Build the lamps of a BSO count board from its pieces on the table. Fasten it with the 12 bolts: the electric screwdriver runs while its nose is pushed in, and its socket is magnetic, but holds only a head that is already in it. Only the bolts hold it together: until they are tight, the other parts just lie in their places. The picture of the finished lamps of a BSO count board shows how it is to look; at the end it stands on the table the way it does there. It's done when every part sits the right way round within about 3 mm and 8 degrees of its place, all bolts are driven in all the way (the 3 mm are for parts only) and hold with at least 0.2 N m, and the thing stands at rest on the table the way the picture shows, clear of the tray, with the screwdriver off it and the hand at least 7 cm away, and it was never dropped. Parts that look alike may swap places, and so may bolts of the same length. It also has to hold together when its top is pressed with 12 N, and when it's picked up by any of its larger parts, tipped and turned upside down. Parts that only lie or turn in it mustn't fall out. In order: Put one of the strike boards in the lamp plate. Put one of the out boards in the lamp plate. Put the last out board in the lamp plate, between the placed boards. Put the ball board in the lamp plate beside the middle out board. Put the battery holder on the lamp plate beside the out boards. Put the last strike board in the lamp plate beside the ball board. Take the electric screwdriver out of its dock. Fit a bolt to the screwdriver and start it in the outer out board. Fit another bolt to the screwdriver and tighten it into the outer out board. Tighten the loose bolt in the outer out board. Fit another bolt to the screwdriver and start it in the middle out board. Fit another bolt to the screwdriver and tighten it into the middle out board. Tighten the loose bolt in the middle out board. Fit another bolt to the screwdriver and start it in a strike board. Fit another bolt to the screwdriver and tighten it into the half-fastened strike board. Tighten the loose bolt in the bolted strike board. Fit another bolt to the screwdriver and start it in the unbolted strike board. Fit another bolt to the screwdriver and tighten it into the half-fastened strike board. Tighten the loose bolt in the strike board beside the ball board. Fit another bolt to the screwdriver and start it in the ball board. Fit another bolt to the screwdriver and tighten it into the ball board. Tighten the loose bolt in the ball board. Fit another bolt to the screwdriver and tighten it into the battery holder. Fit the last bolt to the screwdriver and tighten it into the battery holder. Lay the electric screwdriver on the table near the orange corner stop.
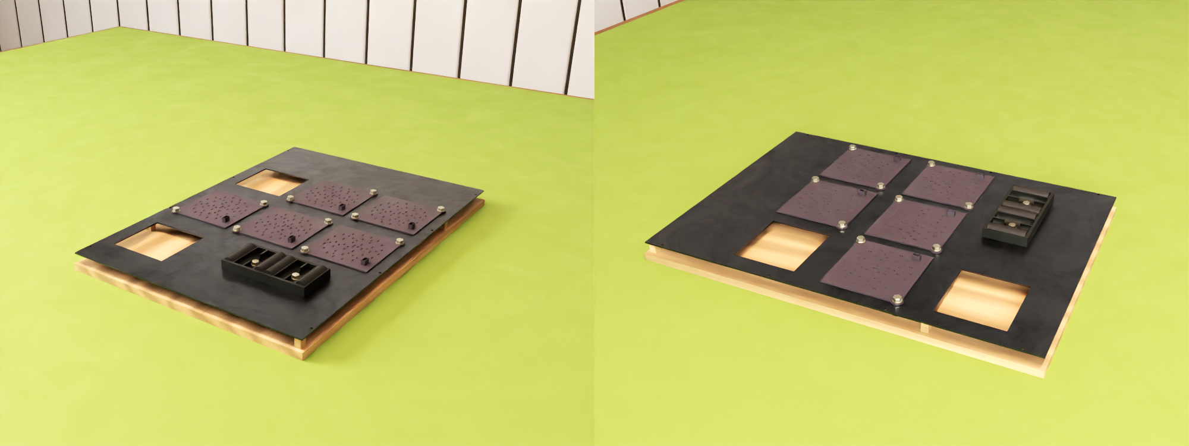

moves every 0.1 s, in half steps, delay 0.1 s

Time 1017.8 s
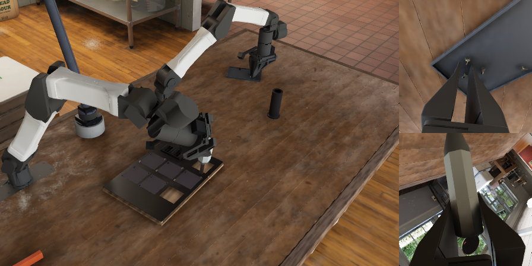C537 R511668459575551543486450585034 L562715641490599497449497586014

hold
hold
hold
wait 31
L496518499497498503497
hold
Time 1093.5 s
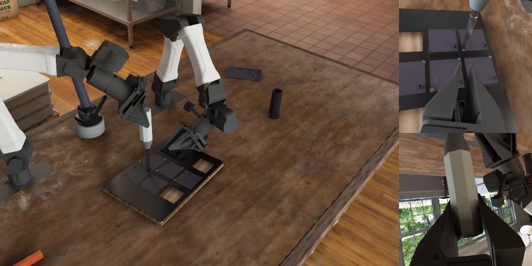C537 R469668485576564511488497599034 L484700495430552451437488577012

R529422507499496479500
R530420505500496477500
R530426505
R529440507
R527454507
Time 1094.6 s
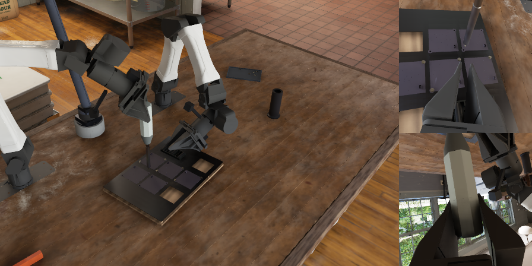C537 R470665486576563512487498599034 L484700495430552451437488577012

hold
hold
hold
hold
hold
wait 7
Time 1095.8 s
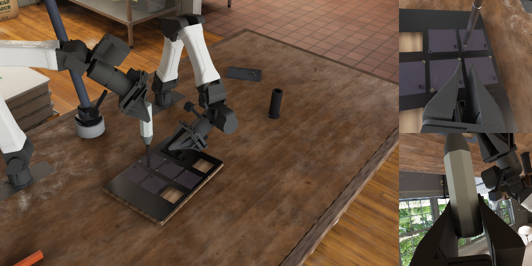C537 R470665486576564512487498599034 L484700495430552451437488577012

hold
hold
hold
hold
hold
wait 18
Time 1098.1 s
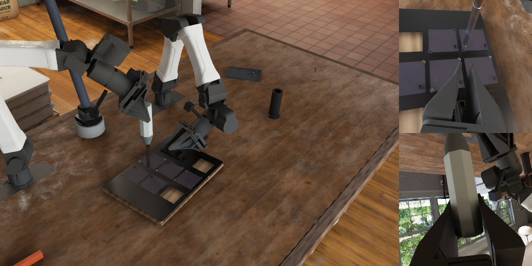C537 R470665486576564512487498599034 L484700495430552451437488577012

hold
hold
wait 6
R526454503
R526454503500500477500
R526458503
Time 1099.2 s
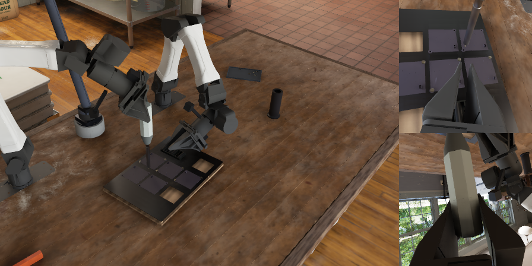C537 R470665486576564512487498599034 L484700495430552451437488577012

R526464503500498477500
R526468503
R526468504499498479500
R526466504
R528464503
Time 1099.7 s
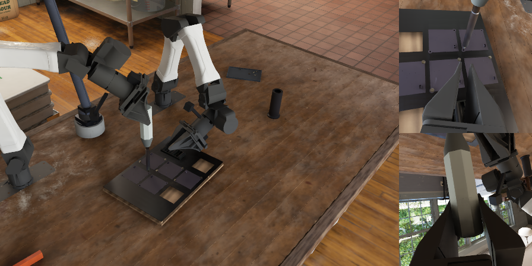C537 R470667486576564512486498599034 L484700495430552451437488577012

R528464503
R528462503
R531458502
hold
R528458503
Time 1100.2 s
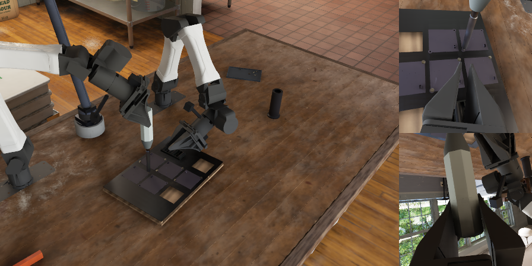C537 R470669486576564512486498599034 L484700495430552451437488577012

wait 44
R528454503
R528450503
hold
R529452501502500478500
R529456501
R526460503
R524464502501500480500
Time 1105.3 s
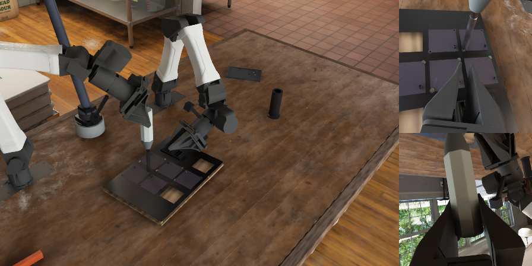C537 R470669486576564512486498599034 L484700495430552451437488577012

R522468502501500482500
R522466502501500482500
R522468502
hold
R520468501500500484500
hold
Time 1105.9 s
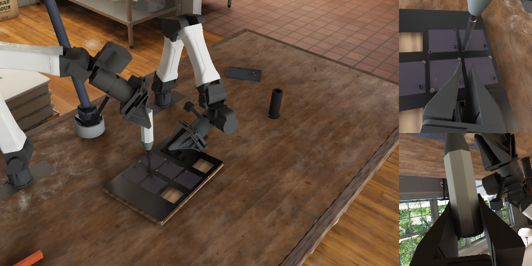C537 R470670485576564511487498599034 L484700495430552451437488577012

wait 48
R516476500501500488500
R511490499500500492500
R501510496500500502500
R487536493499500512500
R475558492500502523500
R461578492500502533500
R454588492499502537500
R450590493498500539500
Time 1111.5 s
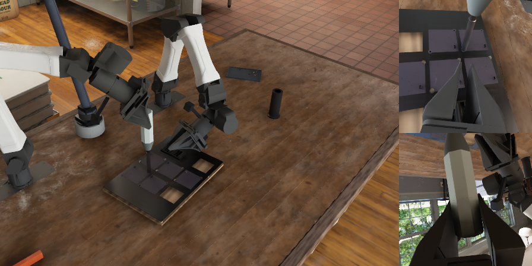C537 R470671485575565511487498599034 L484700495430552451437488577012

R448590495
hold
hold
hold
hold
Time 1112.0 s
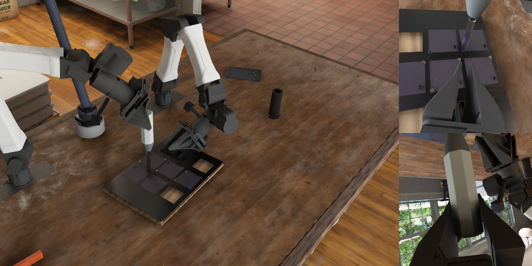C537 R470671484575565511487498599034 L484700495430552451437488577012

hold
R455578497497500534500
R466566497499500527500
R480544499499500518500
R496518501500500508500
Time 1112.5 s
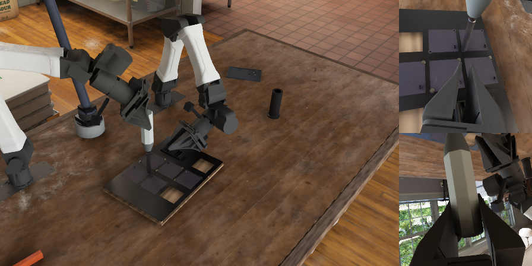C537 R470671485575565511487498599034 L484700495430552451437488577012

R506500501502500500500
R512490501501500496500
R514486502
hold
R515490500501500494500
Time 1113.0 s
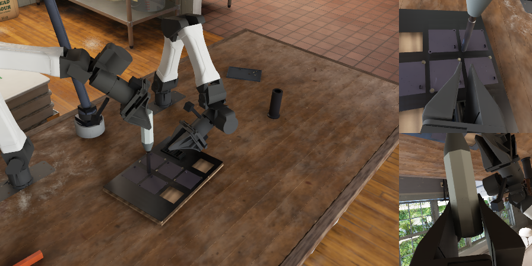C537 R470670485575565512487497599034 L484700495430552451437488577012

R512490501
R512490501
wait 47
R510490501500500494500
hold
R509492498
R505494497
R503498497503500497500
R501504490506500500500
R500504477514502502500
R503504466522502504500
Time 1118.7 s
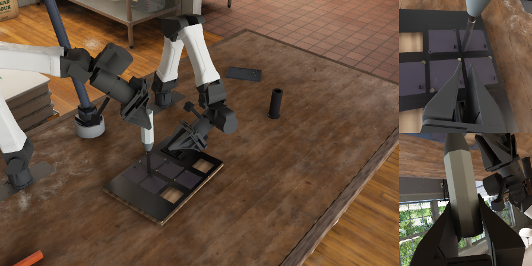C537 R470670484575565513487495599034 L484700495430551451437488577012

R506506452530502504500
R509508442534502505500
R513508433536502503500
R516508430537504499500
R518506428534504496500
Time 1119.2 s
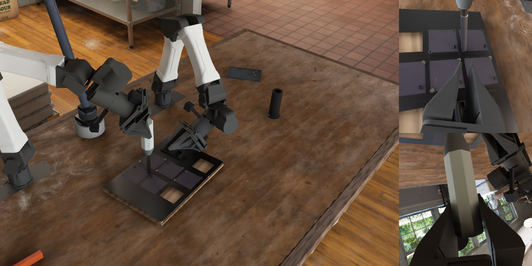C537 R472671474574561528487472595034 L484700495430551451437488577012

R519502433531502493500
R518494445525500492500
R516486463519500490500
R514470479511498488500
R515454491506496485500
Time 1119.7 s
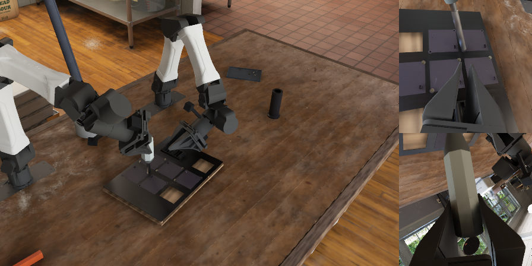C537 R472673465574554541489450586034 L484700495430551451437488577012

R515440498504494484500
R516428502503494482500
R516426504503494482500
R514432503
R512442503
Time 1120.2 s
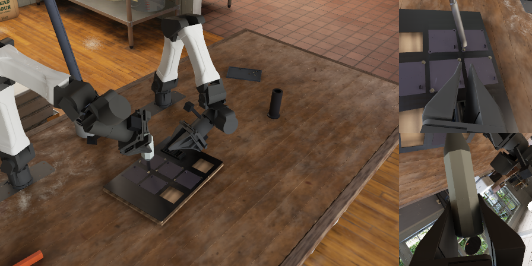C537 R472669464574553542488449585034 L484700495430551451437488577012

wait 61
R513458505
hold
hold
hold
hold
hold
hold
hold
hold
hold
hold
hold
hold
hold
hold
hold
hold
hold
hold
hold
hold
hold
hold
hold
hold
hold
hold
L502500500
L509498513497496495500
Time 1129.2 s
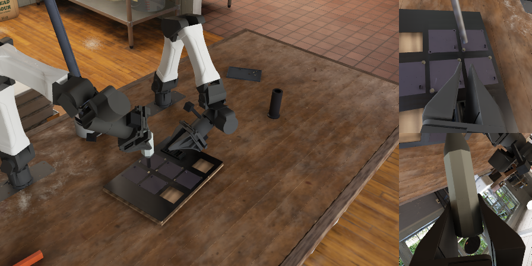C537 R472667464574553542488448585034 L484700495430551451437488577012

L517496529497494489500
L529494557497492481500
L539492580496488474500
L548490603495488470500
L549490616498488468500
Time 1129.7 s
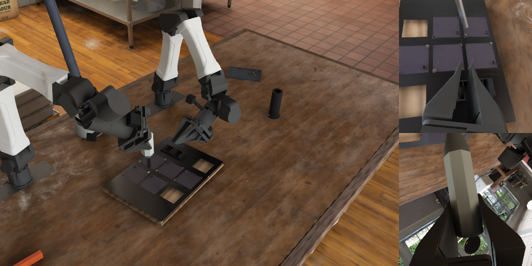C537 R472667464574553542488448585034 L490699506441559445431499572012

L551490622500490469500
L550488626502492469500
L549488624504494470500
L549488624505494470500
L551492622507494471500
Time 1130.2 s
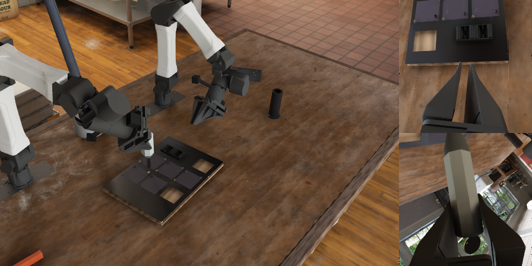C537 R472667464574553542488448585034 L503697533462571441427516567012

L555492623507494471500
L559492624509494471500
L557494624511496474500
L556496622513498474500
L556498620514500479500
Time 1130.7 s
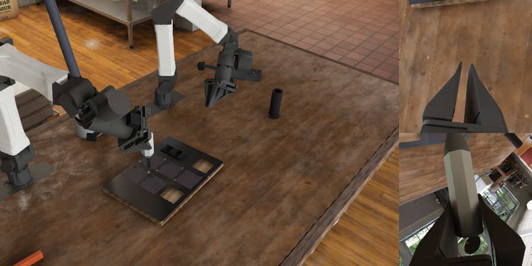C537 R472667464574553542488448585034 L514696556478580444428525565012

L559502618515500481500
L561508619517500484500
L562510621519500484500
L562512621520500485500
L561512623520500487500
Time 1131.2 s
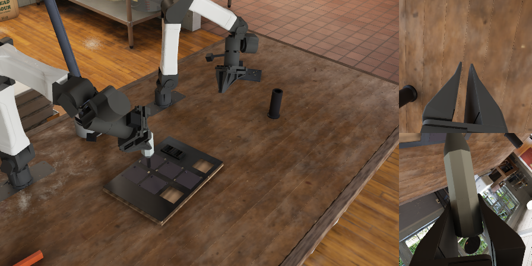C537 R472667464574553542488448585034 L527697581489588454431526567012

L561512623522500487500
L561514623523500491500
L562516621522500493500
L562520621522500495500
L562522621521502497500
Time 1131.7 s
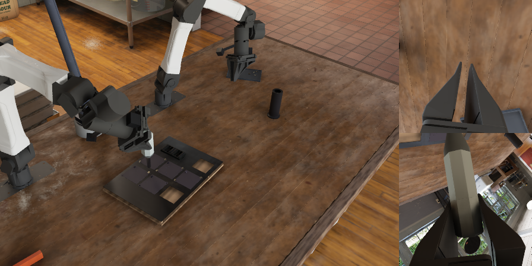C537 R472667464574553542488448585034 L539700606496595469433520571012

L560524623522502502500
L558524622522502504500
L555526623521502505500
L555526623521502505500
L549530614522502504500
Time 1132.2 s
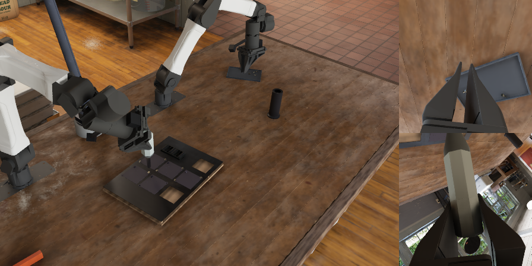C537 R472667464574553542488448585034 L552704632494599485434508575012

L543536600522502504500
L530540570517502504500
L520542542511502507500
L511536521506502508500
L508528508
